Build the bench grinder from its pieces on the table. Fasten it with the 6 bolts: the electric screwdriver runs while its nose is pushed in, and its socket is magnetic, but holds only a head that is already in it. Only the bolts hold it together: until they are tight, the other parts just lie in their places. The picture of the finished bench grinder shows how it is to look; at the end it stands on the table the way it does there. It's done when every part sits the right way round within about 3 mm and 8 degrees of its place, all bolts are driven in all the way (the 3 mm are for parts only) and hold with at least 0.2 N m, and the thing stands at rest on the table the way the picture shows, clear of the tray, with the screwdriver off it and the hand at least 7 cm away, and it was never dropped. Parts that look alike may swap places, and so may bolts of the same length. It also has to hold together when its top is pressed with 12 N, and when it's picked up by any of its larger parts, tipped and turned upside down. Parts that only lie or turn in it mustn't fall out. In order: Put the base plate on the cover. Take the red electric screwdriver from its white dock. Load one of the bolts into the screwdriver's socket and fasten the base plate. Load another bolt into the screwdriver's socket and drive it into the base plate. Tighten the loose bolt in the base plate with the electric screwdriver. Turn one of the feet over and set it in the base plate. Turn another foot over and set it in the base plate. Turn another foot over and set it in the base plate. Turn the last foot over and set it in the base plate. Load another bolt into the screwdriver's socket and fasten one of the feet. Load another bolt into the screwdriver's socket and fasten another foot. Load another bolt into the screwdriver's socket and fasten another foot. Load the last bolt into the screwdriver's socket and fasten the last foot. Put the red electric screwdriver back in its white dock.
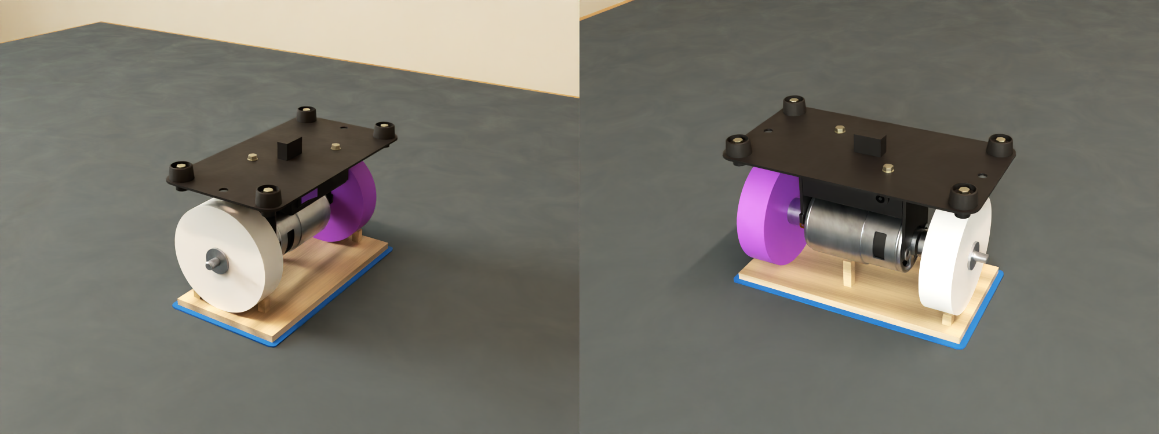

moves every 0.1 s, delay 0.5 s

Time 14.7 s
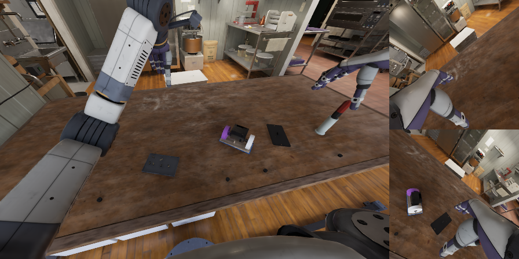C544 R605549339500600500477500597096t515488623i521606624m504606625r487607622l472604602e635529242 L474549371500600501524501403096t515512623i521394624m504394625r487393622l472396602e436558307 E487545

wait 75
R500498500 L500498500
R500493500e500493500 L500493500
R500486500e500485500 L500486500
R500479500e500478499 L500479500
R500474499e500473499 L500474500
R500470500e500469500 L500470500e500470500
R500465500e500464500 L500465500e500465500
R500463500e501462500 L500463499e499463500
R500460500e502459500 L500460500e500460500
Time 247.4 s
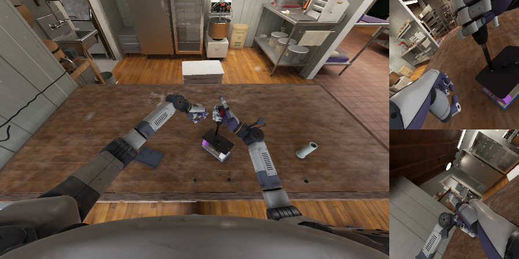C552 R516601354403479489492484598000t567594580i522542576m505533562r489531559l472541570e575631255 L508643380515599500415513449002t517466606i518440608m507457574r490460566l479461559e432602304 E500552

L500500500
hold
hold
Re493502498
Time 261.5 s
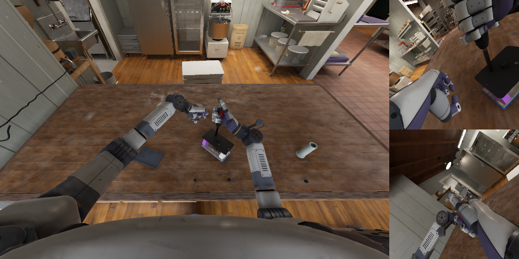C552 R516604354402481489492483598000t568594579i522541575m505533561r488531558l472541570e567632255 L508643380515599500415513449002t517466606i518440608m507457574r490460566l479461559e432602304 E500552

R508497470500501501500 L503500479
R507501475 L503500484
R504500481500500501500 L502500490
R502500490 L501500494
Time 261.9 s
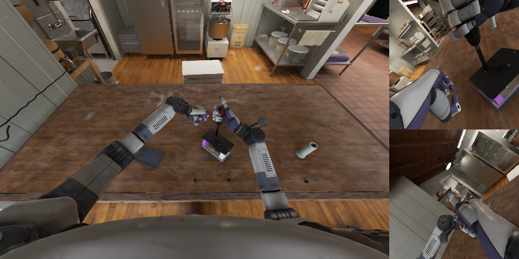C552 R516598350403480489492484598000t568594580i522541575m505533561r488531558l472541570e574632251 L509643373515599500415513449002t517466606i518440608m507457574r490460566l479461559e428605300 E500552

hold
R500500500
hold
hold
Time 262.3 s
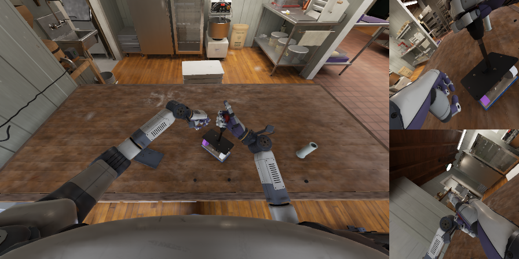C552 R519597341403479490494484599000t568594580i522541575m505533561r488531558l472541570e576632243 L511643367515599500415513448002t517466606i518440608m507457574r490460566l479461559e426608297 E500552

hold
hold
hold
hold
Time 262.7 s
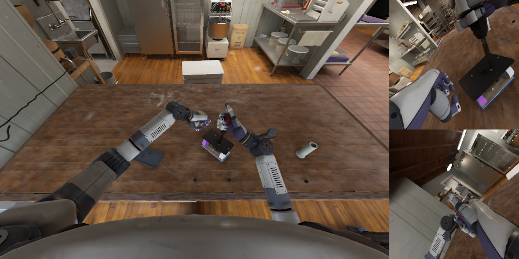C552 R520598338403478490493484598000t568594580i522541575m505533561r488531558l472541570e577632240 L511643365516599500415513449002t517466606i518440608m507457574r490460566l479461559e425608296 E500552

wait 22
R500500500501500499500 L499499497500497500500e495499499
R500501500 L497498494500493500500
R499502500 L494498486500486501500
R499503500501500499500 L491498478500479501500
L490498471500474500500
R499502500501499498500 L489498469501471500500
L489499469500470500500
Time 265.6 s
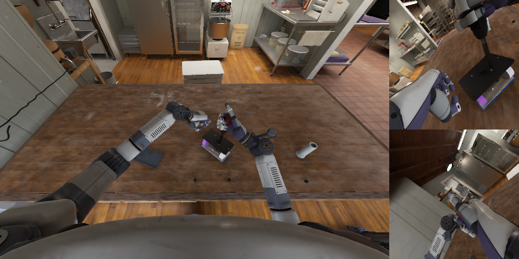C552 R519598338403478490493484598000t568594580i522541575m505533561r488531558l472541570e576632240 L511643365516599500416513448002t517466606i518440608m507457574r490460566l479461559e425608296 E500552

L489500469500469500500
L490502470500470500500
L490502471500471501500
L491502477500476501500
